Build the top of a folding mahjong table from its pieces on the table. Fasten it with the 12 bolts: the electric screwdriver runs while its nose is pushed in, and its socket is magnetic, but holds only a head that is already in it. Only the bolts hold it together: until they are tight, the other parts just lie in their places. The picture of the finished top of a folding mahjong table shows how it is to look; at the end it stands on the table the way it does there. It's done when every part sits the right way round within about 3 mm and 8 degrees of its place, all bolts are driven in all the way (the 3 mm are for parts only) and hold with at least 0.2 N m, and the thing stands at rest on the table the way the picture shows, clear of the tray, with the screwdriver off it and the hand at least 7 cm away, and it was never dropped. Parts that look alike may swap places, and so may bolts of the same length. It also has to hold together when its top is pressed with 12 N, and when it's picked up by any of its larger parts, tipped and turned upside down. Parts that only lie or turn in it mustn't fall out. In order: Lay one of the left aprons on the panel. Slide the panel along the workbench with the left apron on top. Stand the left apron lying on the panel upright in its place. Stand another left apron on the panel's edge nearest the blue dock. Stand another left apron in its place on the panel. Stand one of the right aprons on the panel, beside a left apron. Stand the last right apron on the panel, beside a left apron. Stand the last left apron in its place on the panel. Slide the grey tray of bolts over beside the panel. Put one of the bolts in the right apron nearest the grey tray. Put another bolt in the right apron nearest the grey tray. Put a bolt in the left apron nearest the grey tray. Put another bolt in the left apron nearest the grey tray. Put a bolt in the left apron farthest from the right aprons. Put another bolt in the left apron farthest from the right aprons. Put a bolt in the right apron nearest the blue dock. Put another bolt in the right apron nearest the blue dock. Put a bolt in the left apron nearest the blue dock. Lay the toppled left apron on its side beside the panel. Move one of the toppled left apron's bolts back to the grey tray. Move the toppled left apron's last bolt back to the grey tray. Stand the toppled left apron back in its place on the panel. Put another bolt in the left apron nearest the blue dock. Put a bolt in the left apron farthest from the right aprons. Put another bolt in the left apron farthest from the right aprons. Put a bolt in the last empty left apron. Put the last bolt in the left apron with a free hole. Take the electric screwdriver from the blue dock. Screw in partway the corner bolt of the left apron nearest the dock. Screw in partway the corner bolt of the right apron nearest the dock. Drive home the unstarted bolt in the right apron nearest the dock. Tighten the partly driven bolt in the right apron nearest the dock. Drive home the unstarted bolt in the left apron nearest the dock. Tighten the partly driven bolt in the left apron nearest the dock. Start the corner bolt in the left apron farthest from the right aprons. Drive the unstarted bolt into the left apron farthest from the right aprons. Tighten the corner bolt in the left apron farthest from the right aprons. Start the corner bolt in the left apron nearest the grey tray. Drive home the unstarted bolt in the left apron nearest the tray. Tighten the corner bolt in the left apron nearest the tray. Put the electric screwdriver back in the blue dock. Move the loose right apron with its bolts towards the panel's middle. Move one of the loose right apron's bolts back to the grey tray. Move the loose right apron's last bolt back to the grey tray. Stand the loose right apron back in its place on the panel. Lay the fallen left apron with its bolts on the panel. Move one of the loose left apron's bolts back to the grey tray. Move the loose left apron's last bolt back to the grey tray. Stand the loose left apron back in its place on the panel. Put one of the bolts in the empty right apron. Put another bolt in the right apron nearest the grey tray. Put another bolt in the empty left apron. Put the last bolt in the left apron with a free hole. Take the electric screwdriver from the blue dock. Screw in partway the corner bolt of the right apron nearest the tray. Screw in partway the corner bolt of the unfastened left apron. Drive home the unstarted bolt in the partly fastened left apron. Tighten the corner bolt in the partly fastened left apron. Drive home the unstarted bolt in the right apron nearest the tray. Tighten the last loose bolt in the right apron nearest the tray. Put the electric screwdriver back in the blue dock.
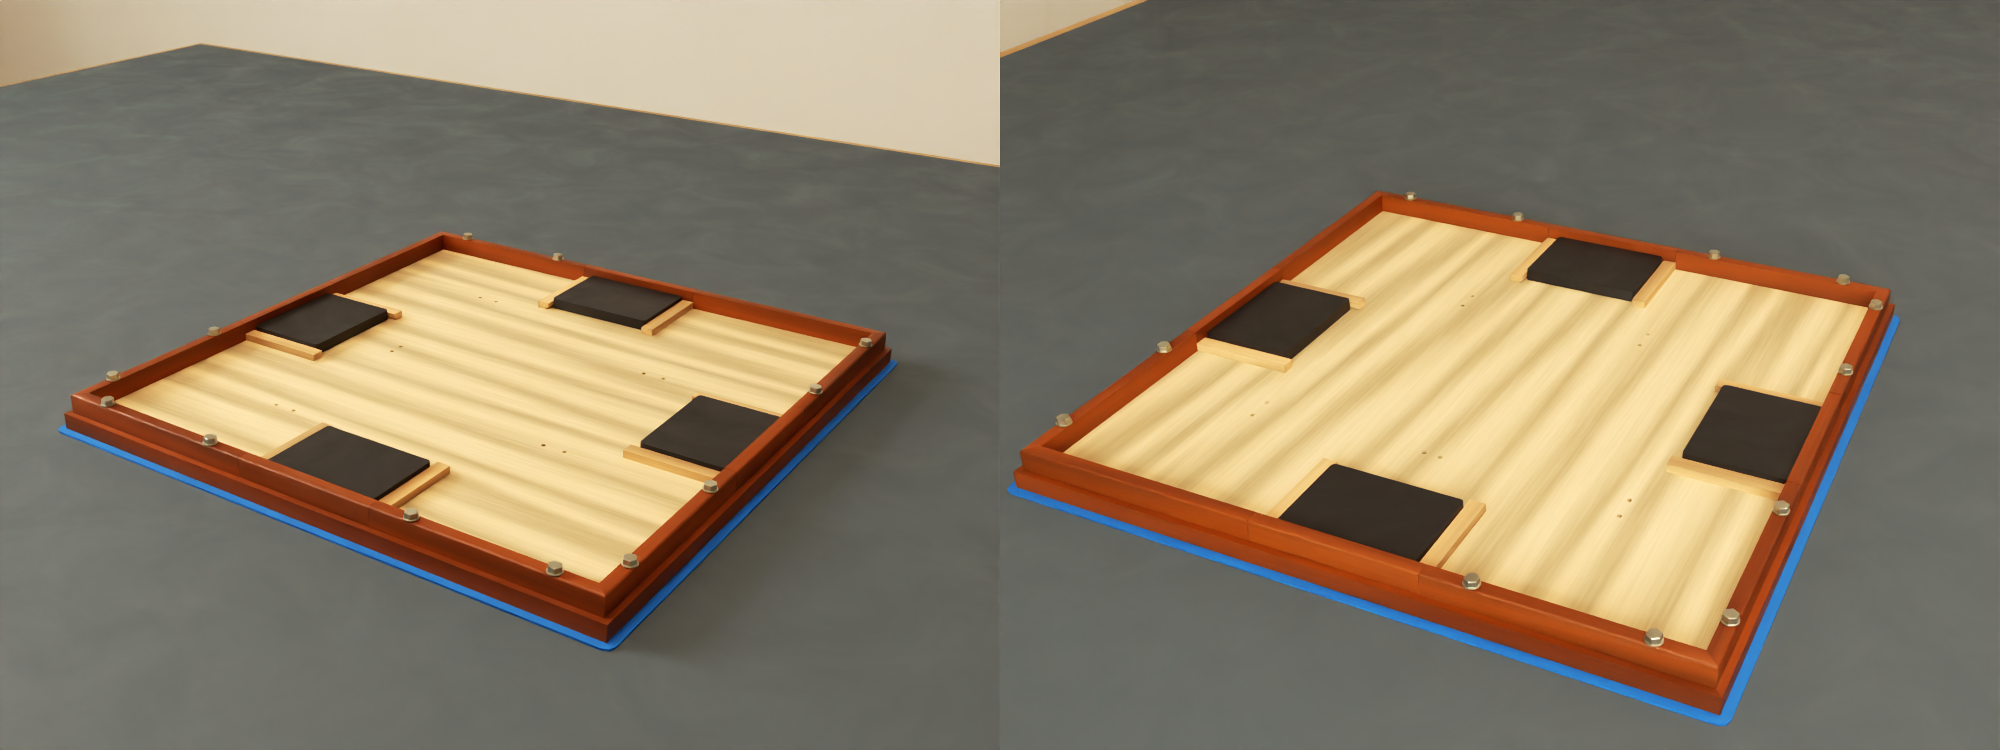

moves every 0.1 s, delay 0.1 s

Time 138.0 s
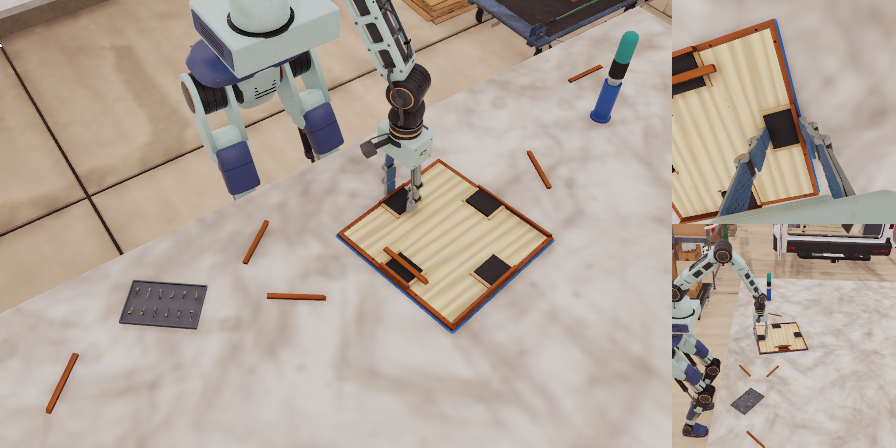C551 R531769488501600498433502574052e489625514

R487500529503507502500
R487500530503506501500
R487500531503506501500
R487500531503506502500
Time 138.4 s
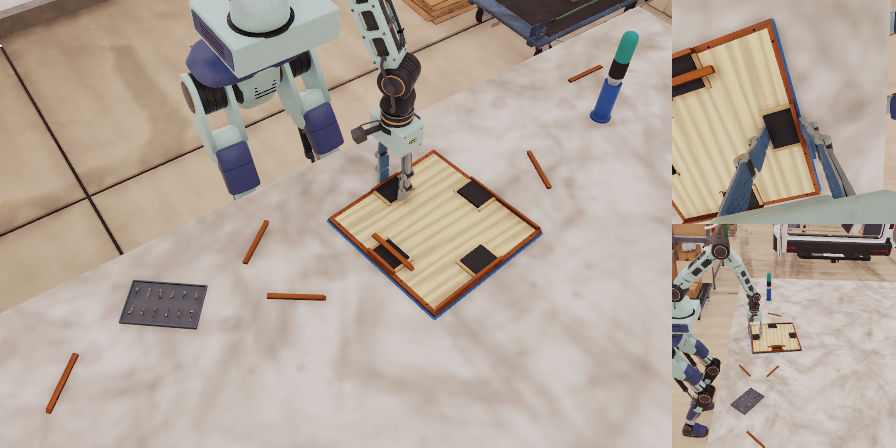C551 R528769495502600498438503578053e490622517

R488500531503506502500
R487500532503505502500
R488500531503505501500
R488501531503504501500
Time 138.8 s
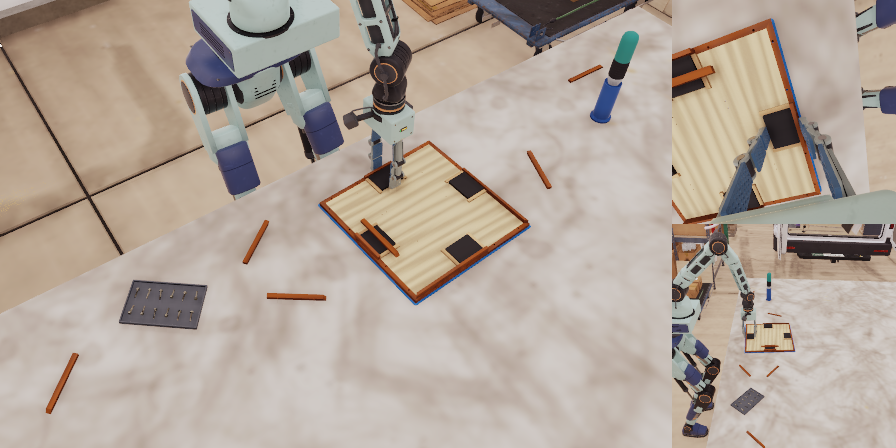C551 R524769504501600498443503582053e492618523

R488501530503504502500
R489501529503503502500
R491501526503503501500
R492501522
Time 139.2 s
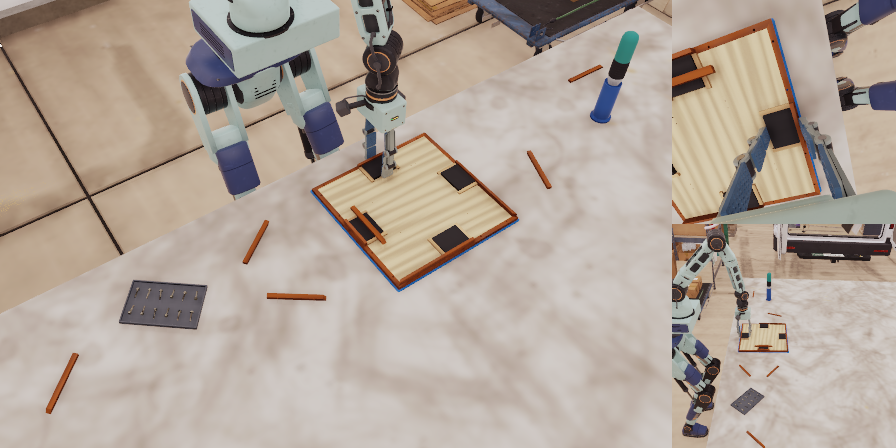C551 R521769512501600497447503585053e494616528

R494501518
R495501515503501502500
hold
hold
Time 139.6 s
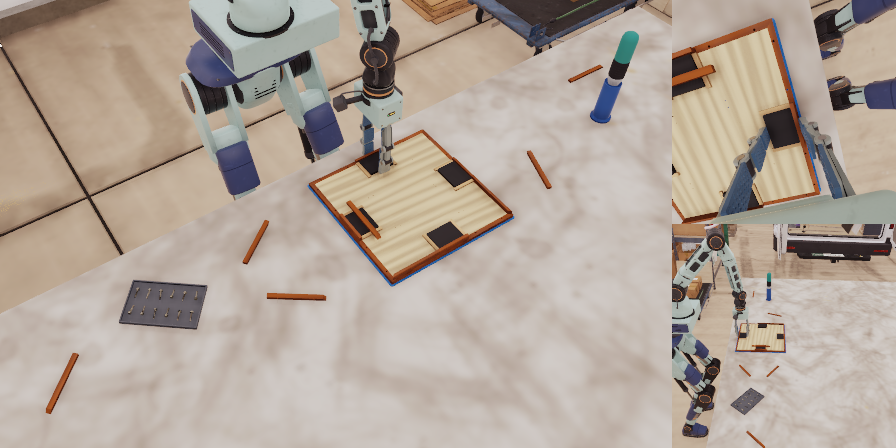C551 R520769514501600497448503585052e495615529

hold
hold
R495501505
R497500500503500501514
